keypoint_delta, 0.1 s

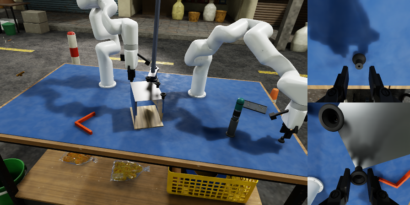R -107 477 1053, 0 100 0, -15 0 -99, 29. L 687 639 786, 0 100 0, 15 0 99, 36. Camera 705, 2 53 85, 100 -4 0

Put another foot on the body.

R499502500496501472504501528 L499509502500500499500500499
